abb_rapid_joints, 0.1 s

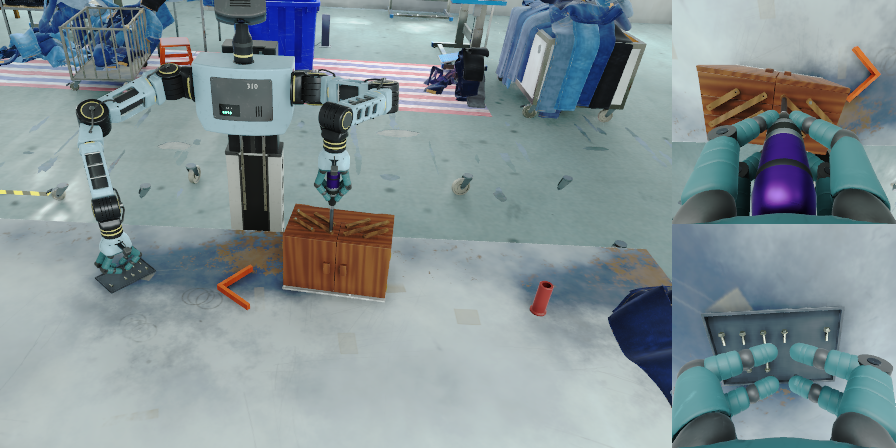R joints 77 48 -110 74 -90 57 -109, 517 -322 781, 3 3 -100, 72 -69 0, 10, tips 19 -13 109, 19 13 109, -19 12 110, -19 -13 109. L joints 107 54 -97 87 -81 97 -57, 519 302 1086, 0 1 -100, 0 -100 -1, 9, tips 18 13 130, 19 -13 130, -19 -7 129, -19 6 130. Torso joints 727. Base. Camera 1777 289 1832, -83 2 -56, -1 100 5
T_ROB_R: MoveAbsJ [76.8,48.3,-110.0,74.0,-90.0,56.8,-109.1], vmax, fine, tool0;
T_ROB_R: g_MoveTo 9.8;
T_ROB_R: Set_thumb [18.6,-13.1,108.8];
T_ROB_R: Set_index [18.6,12.9,108.9];
T_ROB_R: Set_middle [-18.6,12.4,109.6];
T_ROB_R: Set_ring [-18.6,-12.8,109.0];
T_ROB_L: MoveAbsJ [106.9,53.9,-96.9,86.7,-80.9,97.2,-57.0], vmax, fine, tool0;
T_ROB_L: g_MoveTo 9.2;
T_ROB_L: Set_thumb [18.2,12.8,129.5];
T_ROB_L: Set_index [18.6,-12.6,130.0];
T_ROB_L: Set_middle [-18.6,-6.6,129.4];
T_ROB_L: Set_ring [-18.6,5.8,129.8];
Set_torso [726.7];
Set_base [0.0,0.0,0.0];

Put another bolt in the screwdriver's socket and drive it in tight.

T_ROB_R: g_MoveTo 9.9;
T_ROB_R: Set_index [18.6,13.0,108.8];
T_ROB_R: Set_middle [-18.6,12.5,109.5];
T_ROB_R: Set_ring [-18.6,-12.4,109.3];
T_ROB_L: MoveAbsJ [106.5,54.1,-97.1,87.0,-80.9,96.9,-56.9], vmax, fine, tool0;
T_ROB_L: g_MoveTo 0.0;
T_ROB_L: Set_thumb [16.0,-13.2,113.5];
T_ROB_L: Set_index [23.6,28.4,95.0];
T_ROB_L: Set_middle [-11.6,17.4,113.4];
T_ROB_L: Set_ring [-11.6,-20.2,111.9];
